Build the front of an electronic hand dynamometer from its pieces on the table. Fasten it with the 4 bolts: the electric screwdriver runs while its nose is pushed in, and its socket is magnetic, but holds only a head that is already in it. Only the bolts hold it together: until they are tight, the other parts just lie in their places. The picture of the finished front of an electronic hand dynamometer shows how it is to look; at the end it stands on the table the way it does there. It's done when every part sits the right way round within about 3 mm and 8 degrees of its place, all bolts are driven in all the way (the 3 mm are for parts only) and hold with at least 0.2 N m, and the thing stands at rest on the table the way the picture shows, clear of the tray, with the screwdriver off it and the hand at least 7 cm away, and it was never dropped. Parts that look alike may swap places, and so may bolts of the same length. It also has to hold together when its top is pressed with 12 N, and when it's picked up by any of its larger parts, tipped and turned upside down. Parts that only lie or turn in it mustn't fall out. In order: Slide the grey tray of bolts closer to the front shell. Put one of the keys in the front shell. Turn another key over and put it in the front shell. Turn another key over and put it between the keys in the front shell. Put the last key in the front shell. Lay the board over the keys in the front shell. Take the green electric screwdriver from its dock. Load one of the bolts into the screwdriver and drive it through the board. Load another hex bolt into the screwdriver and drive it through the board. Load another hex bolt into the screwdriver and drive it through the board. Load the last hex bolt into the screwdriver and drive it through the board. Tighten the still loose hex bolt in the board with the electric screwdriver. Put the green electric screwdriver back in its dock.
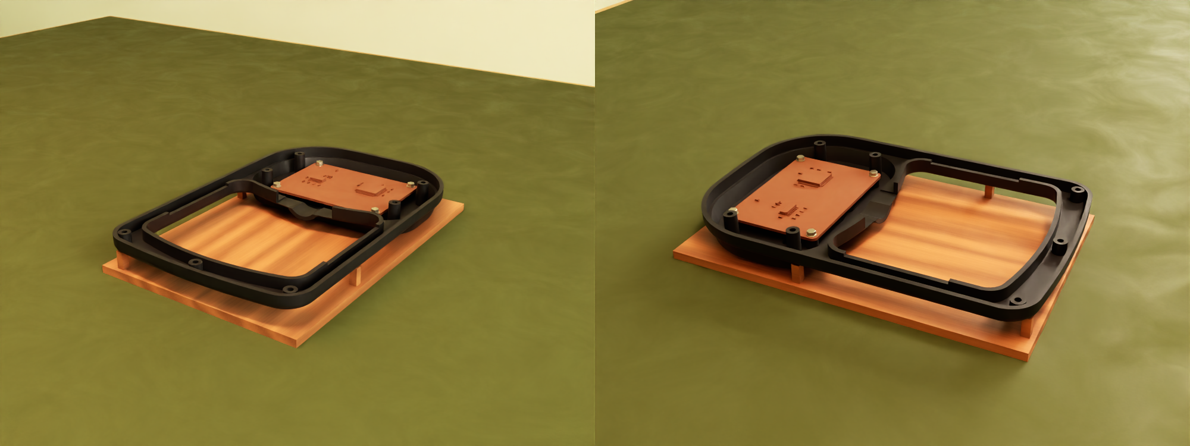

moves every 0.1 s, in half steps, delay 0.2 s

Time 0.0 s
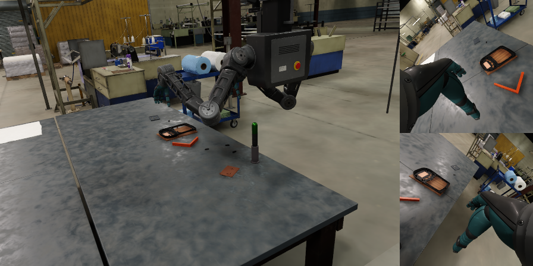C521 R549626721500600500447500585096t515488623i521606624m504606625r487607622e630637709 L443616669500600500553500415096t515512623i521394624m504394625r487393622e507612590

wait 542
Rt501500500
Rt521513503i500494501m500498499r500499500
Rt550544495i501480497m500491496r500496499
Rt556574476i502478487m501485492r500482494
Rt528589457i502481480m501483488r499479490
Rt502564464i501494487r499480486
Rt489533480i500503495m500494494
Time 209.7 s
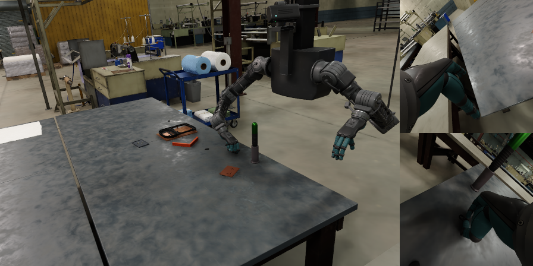C521 R539699657503600496559495420002t518534606i518558608m506543574r490540566e543637761 L639641525500600500583500555096t515512623i521394624m504394625r487393622e715637591

Rt500504499i500497499m500500497
Rm500500497r500500497
Rm500500497r500500497
Rm500500497
Rm500500497r500501497
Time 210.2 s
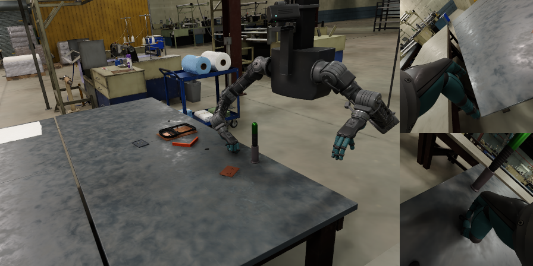C521 R539698657503600496559495420001t518535605i518557607m506543570r490540563e543637761 L639641525500600500583500555096t515512623i521394624m504394625r487393622e715637591

Ri501496499m500501498
hold
Rm500501499r500501499
hold
hold
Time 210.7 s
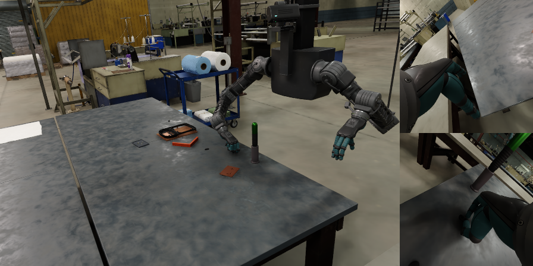C521 R539698657503600496559494420001t518535605i519557608m506544566r490541559e543636761 L639641525500600500583500555096t515512623i521394624m504394625r487393622e715637591

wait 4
R502500500
R502494500
R502488500i500497498
R500480500t500504499i500496498
R498476502i501495498
R498480502t501505498m500500499r500501499
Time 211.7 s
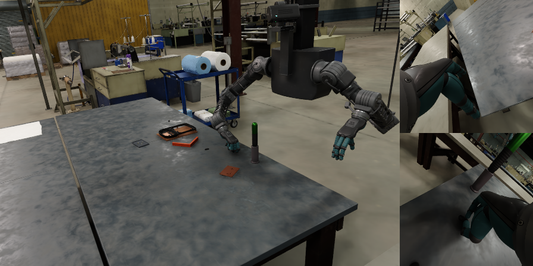C521 R539697657504600496559495420001t518534606i519557608m506544565r490542558e543636761 L639641525500600500583500555096t515512623i521394624m504394625r487393622e715637591

R500490500i501495497m500500498r500501498
hold
hold
Ri500496498r500500499
Rt500504498i500497499r500500501
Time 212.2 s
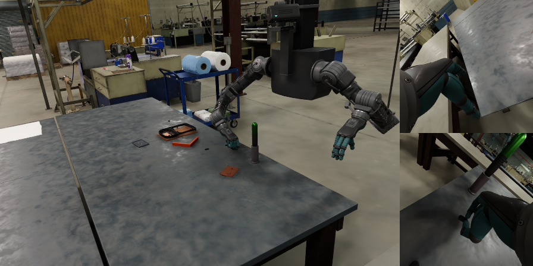C521 R539693657503600496559495420001t518534607i519556608m506544564r490543557e542635762 L639641525500600500583500555096t515512623i521394624m504394625r487393622e715637591

Rm500500501
Rr500499501
Rm500500502r500499501
hold
hold
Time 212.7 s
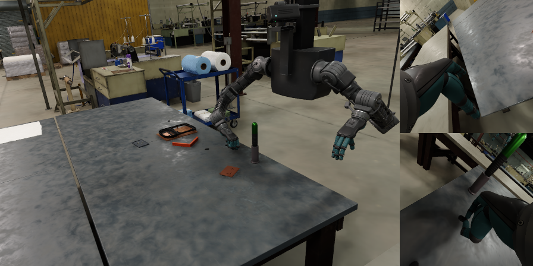C521 R539693657503600496559495420001t518534607i519556608m506544564r490543557e542635762 L639641525500600500583500555096t515512623i521394624m504394625r487393622e715637591

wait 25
Rt501505497
hold
hold
Rt500504498i501496498
Rt500505498m500500499r500501499
Rm500500498
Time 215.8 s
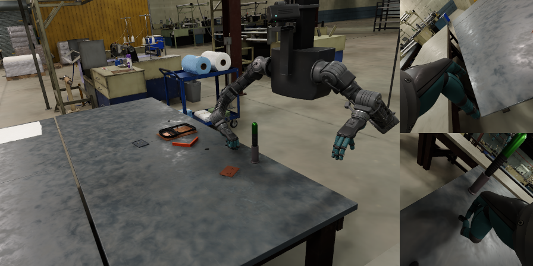C521 R539693657503600496559495420000t518535606i519556608m506544565r490542558e542635762 L639641525500600500583500555096t515512623i521394624m504394625r487393622e715637591

Rr500501498
hold
Rm500501499
hold
hold
hold
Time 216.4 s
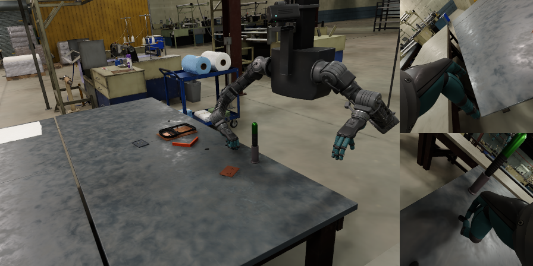C521 R539693657503600496559495420001t518535606i519556608m506545563r490543556e542635762 L639641525500600500583500555096t515512623i521394624m504394625r487393622e715637591

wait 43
R500492500
R498472500
R490456508500504502500
R469458525502512504500
R450470546506520506500
R437482563506526508500
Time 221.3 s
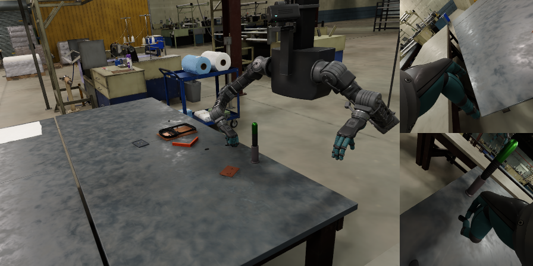C521 R537687658502600496558495418001t518535606i519556608m506545563r490543556e541633763 L639641524500600500583500555096t515512623i521394624m504394625r487393622e715637591

R429490569505528512500
R425498571505530512500
R423500566505530512500
R425500569508530510500
R427500571508530510500
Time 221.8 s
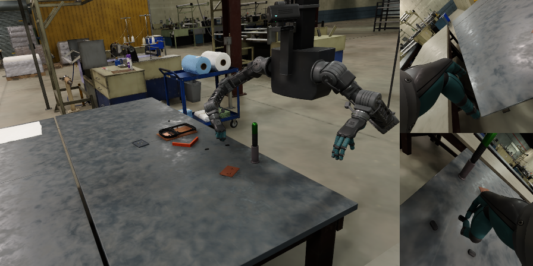C521 R519684675493600501536504407001t518535606i519556608m506545563r490543556e542621777 L639641525500600500583500555096t515512623i521394624m504394625r487393622e715637591

R429498571505530512500
R429498569505530512500
R427496567507530512500
R427496567507530512500
R425498567505530512500
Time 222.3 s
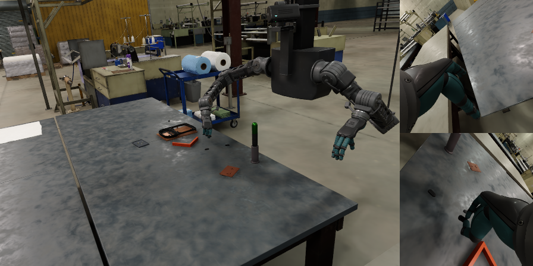C521 R500683693485598510509512401000t518536606i519556608m506545563r490543556e544608787 L639641525500600500583500555096t515512623i521394624m504394625r487393622e715637591

R423498568505530512500
R425496569507530512500
R427496569507530512500
R427500569505530512500
R425502569505530512500
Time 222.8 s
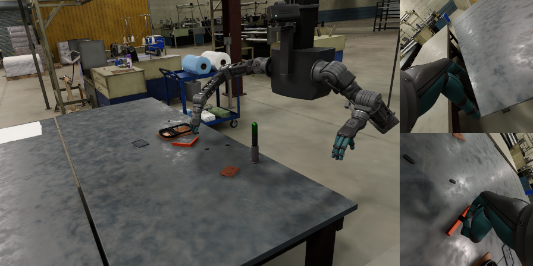C521 R480682711478595521480517403000t518536606i519556608m506545563r490543556e544600790 L639641525500600500583500555096t515512623i521394624m504394625r487393622e715637591

R423502570507530512500i500497499m500499501r500499501
R423500568507530512500m500499502
R423498566505530512500r500499502
R423498566505530512500
R423498568507530512500m500500501
